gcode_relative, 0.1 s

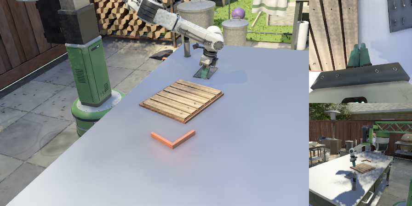R 739 -97 831, -24 2 -97, 10 99 -1, 6. Base. Camera 1254 -1514 1559, -44 75 -50, 89 45 -10

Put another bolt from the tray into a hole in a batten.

G91 G1 X3.4 Y-22.4 Z-0.6 A-0.6 B-5.0 C0.0 S3.6
